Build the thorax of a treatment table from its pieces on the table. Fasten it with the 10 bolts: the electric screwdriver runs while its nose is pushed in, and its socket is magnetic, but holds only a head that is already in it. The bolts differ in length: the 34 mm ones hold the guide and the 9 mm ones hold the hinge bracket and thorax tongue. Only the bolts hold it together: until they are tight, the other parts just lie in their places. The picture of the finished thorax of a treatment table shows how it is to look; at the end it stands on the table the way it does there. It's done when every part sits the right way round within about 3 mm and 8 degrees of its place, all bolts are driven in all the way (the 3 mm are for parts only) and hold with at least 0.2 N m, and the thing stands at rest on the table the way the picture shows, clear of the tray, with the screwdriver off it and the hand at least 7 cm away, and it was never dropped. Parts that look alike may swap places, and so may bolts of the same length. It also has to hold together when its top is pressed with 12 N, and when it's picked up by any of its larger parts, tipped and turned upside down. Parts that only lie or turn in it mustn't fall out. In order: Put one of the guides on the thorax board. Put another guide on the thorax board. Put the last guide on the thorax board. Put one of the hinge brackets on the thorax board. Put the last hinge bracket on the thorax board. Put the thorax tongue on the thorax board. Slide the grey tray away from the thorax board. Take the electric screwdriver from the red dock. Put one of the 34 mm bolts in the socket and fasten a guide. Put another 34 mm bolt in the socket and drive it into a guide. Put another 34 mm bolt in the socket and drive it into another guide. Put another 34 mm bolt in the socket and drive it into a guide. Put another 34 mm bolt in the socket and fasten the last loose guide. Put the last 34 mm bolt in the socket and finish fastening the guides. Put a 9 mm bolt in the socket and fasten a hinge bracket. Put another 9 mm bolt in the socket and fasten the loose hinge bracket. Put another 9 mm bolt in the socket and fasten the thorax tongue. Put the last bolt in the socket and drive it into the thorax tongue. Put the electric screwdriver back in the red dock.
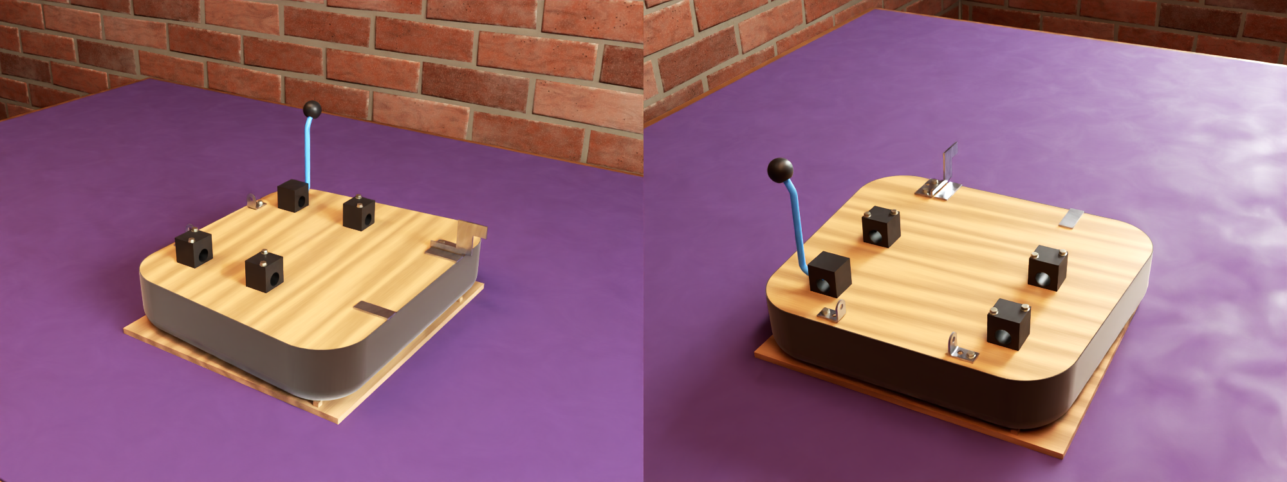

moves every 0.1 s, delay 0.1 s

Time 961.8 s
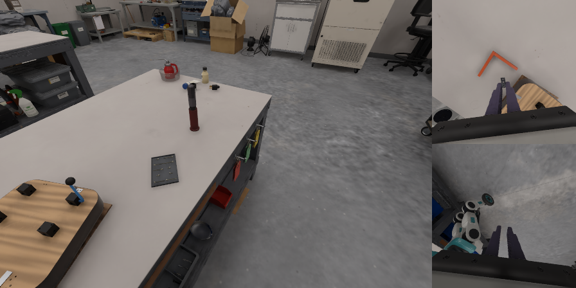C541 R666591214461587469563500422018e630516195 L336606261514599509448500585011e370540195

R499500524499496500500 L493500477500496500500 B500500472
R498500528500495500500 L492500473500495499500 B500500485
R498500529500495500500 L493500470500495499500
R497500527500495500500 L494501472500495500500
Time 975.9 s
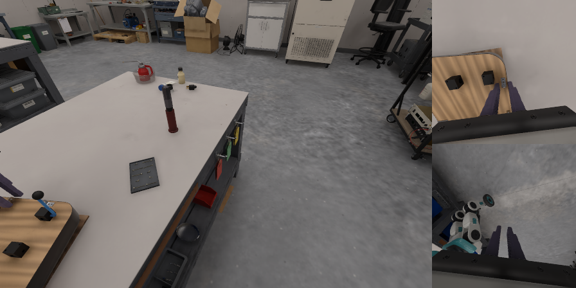C541 R665590232465587465571500430018e634520206 L356622326517599499507500600021e370544258

L498486500500500500511
L498487501500500500529
L499490500
L499494500500500500518
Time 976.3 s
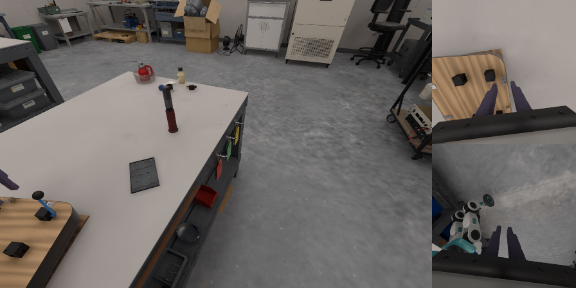C541 R665590232465587465571500430018e634520206 L356617326517598499508500600040e370543258

L499496500
L499498500
hold
hold
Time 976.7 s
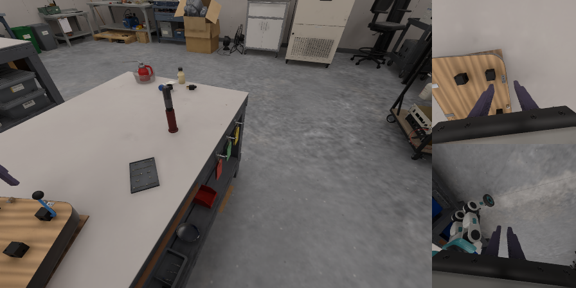C541 R665590232465587465571500430018e634520206 L355616326517599499507500600056e370543258

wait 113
L500498500
L500496500
L500489500
L499480500
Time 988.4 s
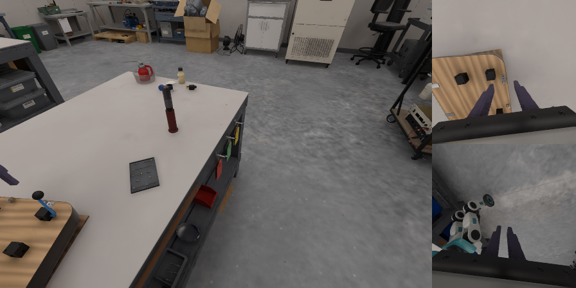C541 R665590232465587465571500430018e634520206 L355614326517599498507500600056e370542257

L499475500
L500473500
L501478500
L501486500
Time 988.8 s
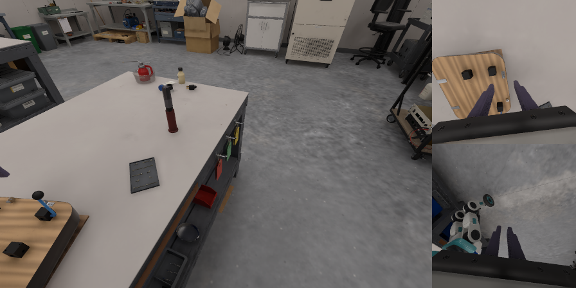C541 R665590232465587465571500430018e634520206 L355603326517599499507500600056e369539257

L500493500
hold
hold
hold
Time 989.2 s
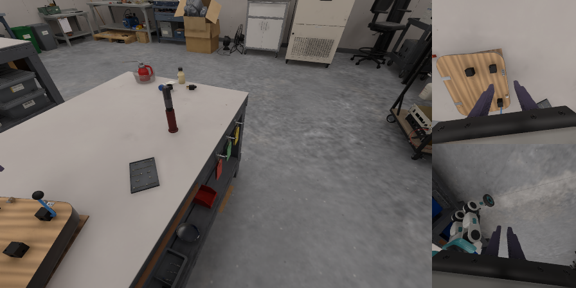C541 R665590232465587465571500430018e634520206 L355601326517599499507500600056e370539258

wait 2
B500500501
R500500502 L498500498 B500500505
R499500508500499500500 L495500494500499500500 B500500513
R498500514500497500500 L490500488500497500500 B500500522
R497500518500496500500 L487501483500496500500 B500500530
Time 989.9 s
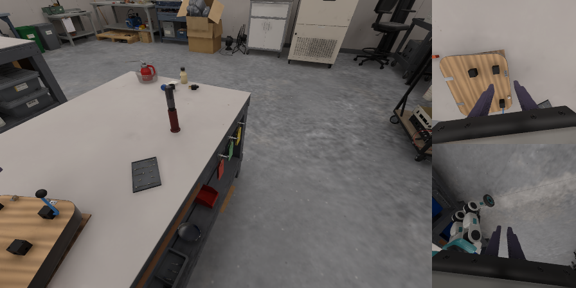C541 R665590235466587464572500431018e635522209 L353601324517599499506500600056e368539254

R496500519500497500500 L487500482500497500500 B500500537
R496500518500497500500 L488500483500497500500 B500500544
R496500518500497500500 L488500483500497500500 B500500551
R497500518500497500500e503507512 L488500483500497499500 B500500557
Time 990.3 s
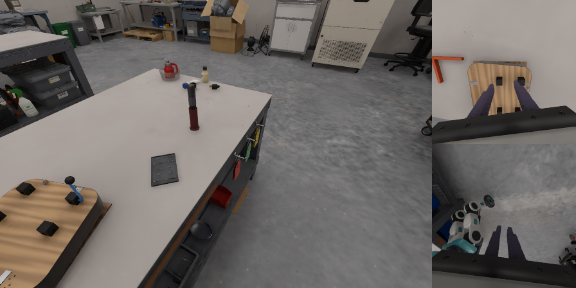C541 R663590243468587463576500435018e636526215 L348601317517599500501500600056e365539245

R496500516500497500500e502502512 L490500484500497499500 B500500562
R496500514500497500500e501500511 L491500486500497500500 B500500567
R497500514500497500500e501500510 L491500487500497500500 B500500572
R497500512e501499509 L493500488 B500500575
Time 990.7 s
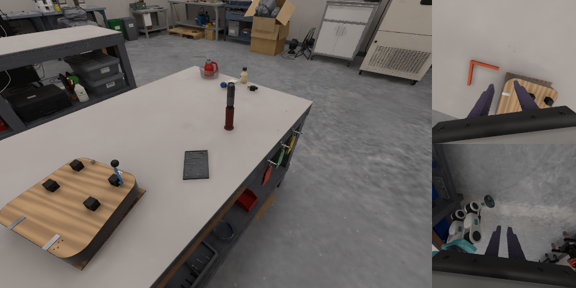C541 R662590250469587461579500438018e637527222 L343601310517599501496500600056e364539238

R498508497495500500500 L495501490499499500500 B500500578
R498513485491500501500e500501505 L495501492499498500500 B500500579
R499511484492500501500 L496499495 B500500580
R500506490495500500500 L498499497 B500500580
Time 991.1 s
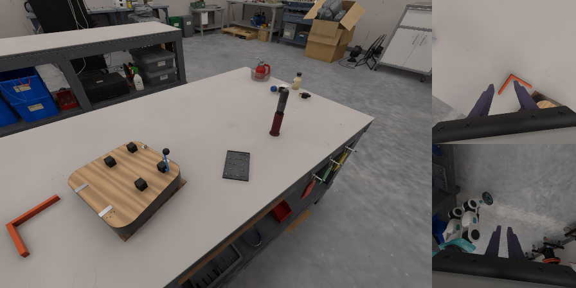C541 R661594248469582453579495439018e637528224 L341602306517598501494501600056e363540235

R500503495 L499500498 B500500580
R500500501 L500500500 B500500578
R500496507503500500500 L502500502 B500500575
R501492513507500499500 L503500505500501500500 B500500572
